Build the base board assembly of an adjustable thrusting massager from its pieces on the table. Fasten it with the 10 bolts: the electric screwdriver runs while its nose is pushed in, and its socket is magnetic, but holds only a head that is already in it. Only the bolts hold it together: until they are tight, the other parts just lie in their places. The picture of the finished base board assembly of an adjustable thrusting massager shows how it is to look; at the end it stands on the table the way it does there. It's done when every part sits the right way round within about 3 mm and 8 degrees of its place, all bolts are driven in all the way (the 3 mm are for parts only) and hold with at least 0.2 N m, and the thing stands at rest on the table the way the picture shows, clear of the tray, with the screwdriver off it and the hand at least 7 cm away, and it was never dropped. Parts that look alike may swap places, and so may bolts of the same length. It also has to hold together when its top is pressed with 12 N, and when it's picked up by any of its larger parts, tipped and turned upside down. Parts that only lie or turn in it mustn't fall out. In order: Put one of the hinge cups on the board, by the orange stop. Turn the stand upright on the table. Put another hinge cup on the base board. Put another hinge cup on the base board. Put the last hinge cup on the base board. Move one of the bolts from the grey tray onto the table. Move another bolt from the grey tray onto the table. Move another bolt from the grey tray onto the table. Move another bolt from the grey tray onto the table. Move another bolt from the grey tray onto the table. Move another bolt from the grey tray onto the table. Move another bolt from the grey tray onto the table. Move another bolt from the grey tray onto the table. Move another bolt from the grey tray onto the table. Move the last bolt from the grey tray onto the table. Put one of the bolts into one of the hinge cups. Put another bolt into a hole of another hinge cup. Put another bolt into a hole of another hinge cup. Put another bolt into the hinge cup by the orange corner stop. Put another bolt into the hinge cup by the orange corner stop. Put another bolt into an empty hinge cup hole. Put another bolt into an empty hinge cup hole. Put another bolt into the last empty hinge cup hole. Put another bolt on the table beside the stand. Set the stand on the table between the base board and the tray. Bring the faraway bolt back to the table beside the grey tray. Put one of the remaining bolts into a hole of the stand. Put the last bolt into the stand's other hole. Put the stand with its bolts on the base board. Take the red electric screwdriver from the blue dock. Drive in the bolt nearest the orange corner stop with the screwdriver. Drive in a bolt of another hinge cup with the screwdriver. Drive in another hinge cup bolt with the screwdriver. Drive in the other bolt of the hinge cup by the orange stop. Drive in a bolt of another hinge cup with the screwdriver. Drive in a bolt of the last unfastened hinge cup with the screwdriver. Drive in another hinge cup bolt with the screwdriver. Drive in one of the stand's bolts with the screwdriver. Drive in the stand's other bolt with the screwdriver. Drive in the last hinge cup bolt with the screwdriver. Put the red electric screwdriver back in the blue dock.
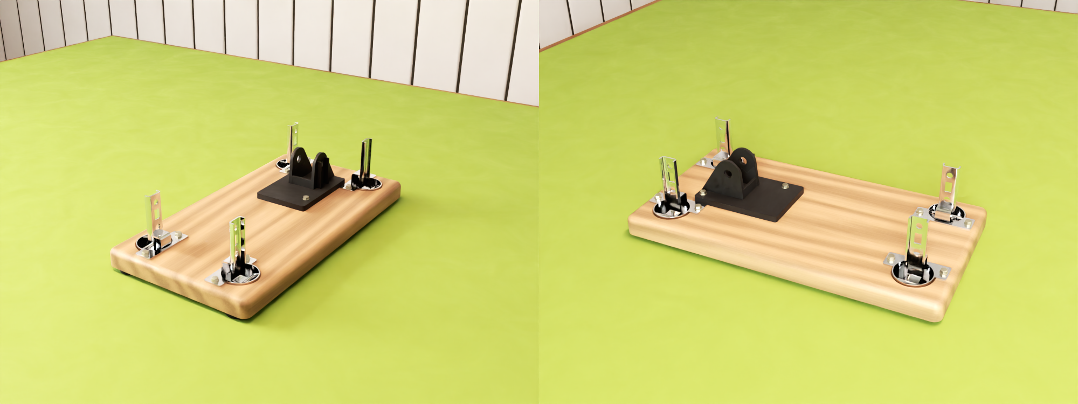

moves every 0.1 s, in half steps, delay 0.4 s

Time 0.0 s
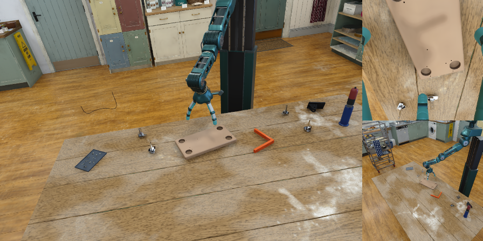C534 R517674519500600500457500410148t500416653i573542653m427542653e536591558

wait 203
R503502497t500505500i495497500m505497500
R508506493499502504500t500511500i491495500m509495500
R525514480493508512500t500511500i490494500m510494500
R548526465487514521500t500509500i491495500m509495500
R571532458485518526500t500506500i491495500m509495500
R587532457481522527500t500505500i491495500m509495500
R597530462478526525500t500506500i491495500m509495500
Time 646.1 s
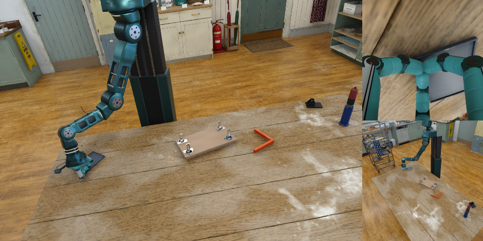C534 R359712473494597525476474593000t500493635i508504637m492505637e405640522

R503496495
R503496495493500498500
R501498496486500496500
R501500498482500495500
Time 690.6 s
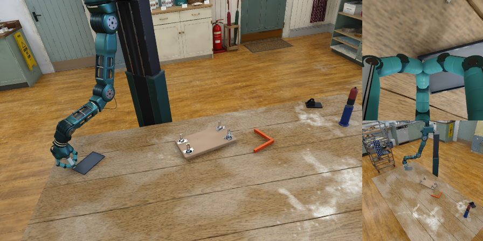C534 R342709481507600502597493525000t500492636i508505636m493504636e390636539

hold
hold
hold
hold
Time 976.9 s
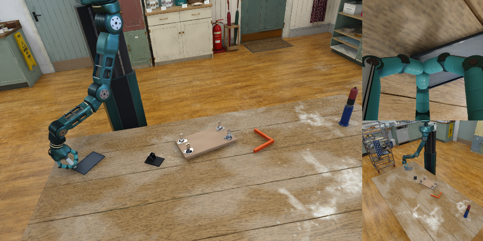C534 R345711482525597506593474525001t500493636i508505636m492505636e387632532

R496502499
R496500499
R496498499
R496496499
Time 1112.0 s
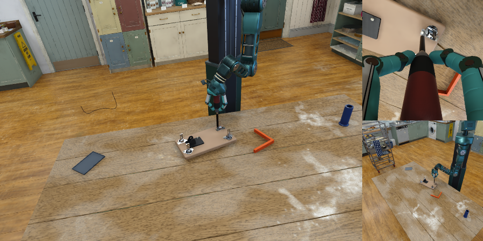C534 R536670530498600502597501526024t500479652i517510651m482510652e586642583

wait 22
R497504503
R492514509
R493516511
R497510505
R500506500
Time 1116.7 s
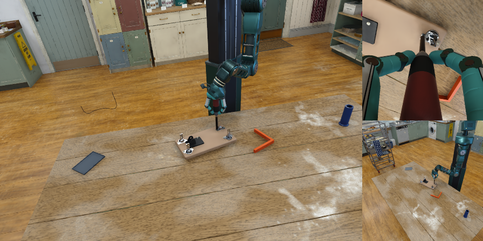C534 R534676531498600502597502526024t500479652i517510651m482510652e588642585

hold
R501510502
R501510502
hold
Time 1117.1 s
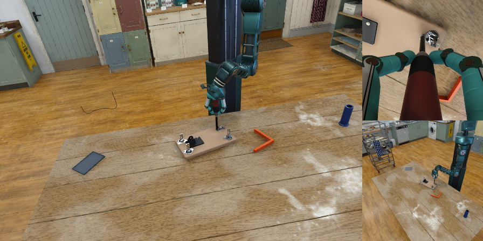C534 R535676531498600501597502526024t500479652i517510651m482510652e588642585

R501512502
hold
hold
R500512500
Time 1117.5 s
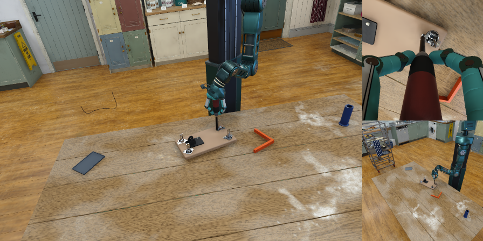C534 R534677531498600501597502526024t500479652i517510651m482510652e588642585

hold
hold
R502512501
hold
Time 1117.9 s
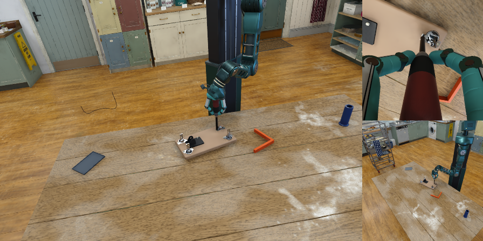C534 R534677531498600501597502526024t500479652i517510651m482510652e588642586

hold
hold
R500512500
hold
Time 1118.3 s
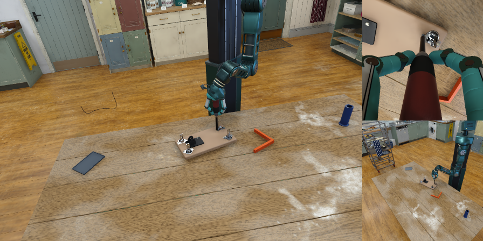C534 R535677531498600501597502526024t500479652i517510651m482510652e588642585

R501512502
hold
hold
hold
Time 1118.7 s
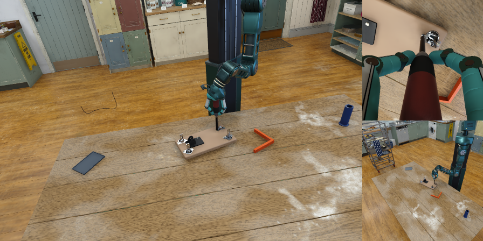C534 R535677531498600501597502526024t500479652i517510651m482510652e588642586

hold
hold
R501512502
hold
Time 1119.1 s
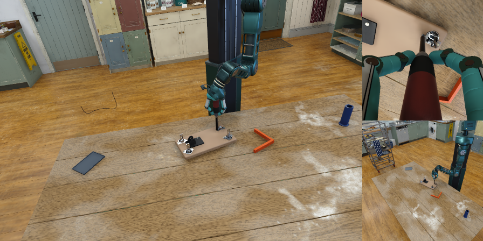C534 R535678531498600501597502526024t500479652i517510651m482510652e588642586

hold
R500512500
hold
hold
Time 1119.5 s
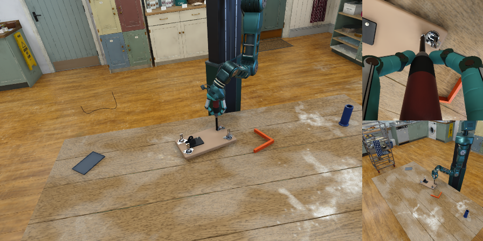C534 R535678531498600501597502526024t500479652i517510651m482510652e588642586

hold
R501512502
hold
hold
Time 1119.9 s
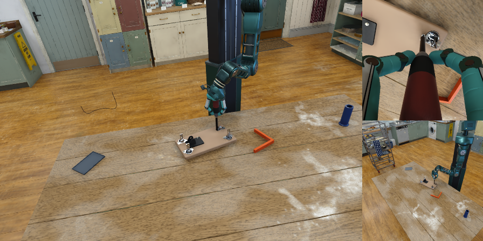C534 R534678531498600501597502526024t500479652i517510651m482510652e588642586

hold
R501510502
R501506502
R501500502
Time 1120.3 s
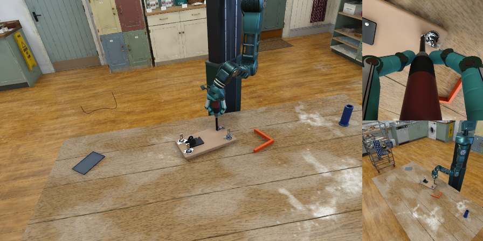C534 R535678531498600501597502526024t500479652i517510651m482510652e588642586

R500498500
R500498500
R501496502
R501496502
R500492500
R500488500
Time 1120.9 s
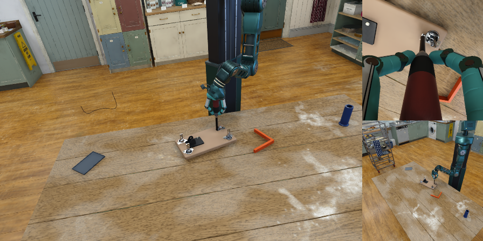C534 R535677531498600502597502526024t500479652i517510651m482510652e588642585

R501484502
R501488502
R500494500
hold
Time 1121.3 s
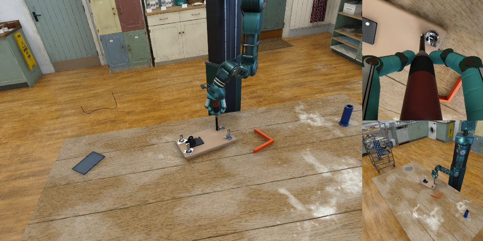C534 R535676531498600502597501526024t500479652i517510651m482510652e588642585

hold
R500498500
hold
hold
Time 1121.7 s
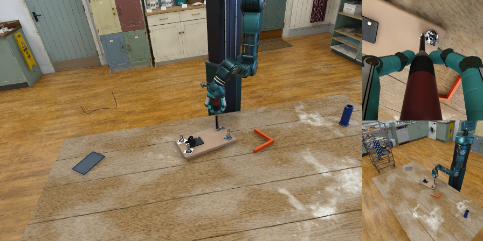C534 R535674531498600502597502526024t500479652i517510651m482510652e588642585

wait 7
R500496500
R500488500
R500476500
R500464500
R500456500
R501454498
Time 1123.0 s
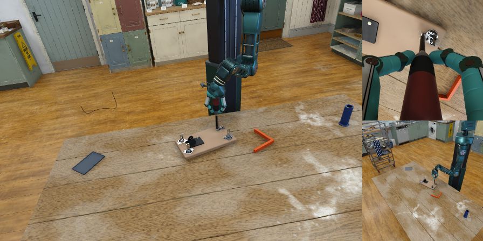C534 R535674531498600502597502526024t500479652i517510651m482510652e587642585

R503460491
R508470479
R516480462
R524488442
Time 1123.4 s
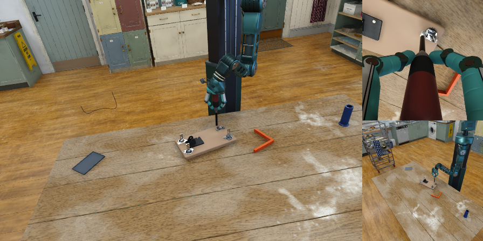C534 R535667531498600502597502526024t500479652i517510651m482510652e586642582

R528496433
R528506439
R523514453498500499500
R514514471
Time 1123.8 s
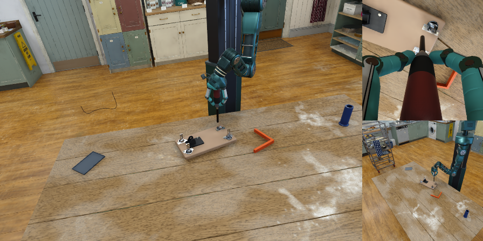C534 R536661526498600502597502526024t500479652i517510651m482510652e583641576

R506514486
R503518495
R501526498
R500528500
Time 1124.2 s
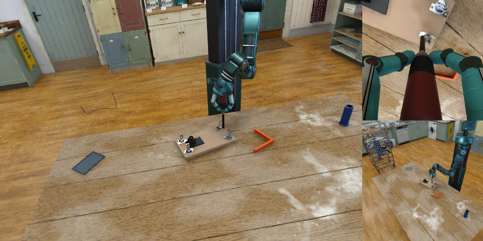C534 R542662513498600502597501526024t500479652i517510651m482510652e582639569

R501526502
R501516502
R500506500
R498500501
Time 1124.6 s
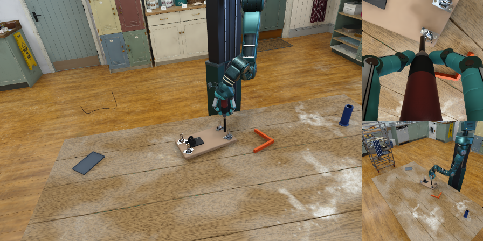C534 R543667511498600501597501526024t500479652i517510651m482510652e583639569

hold
hold
hold
hold
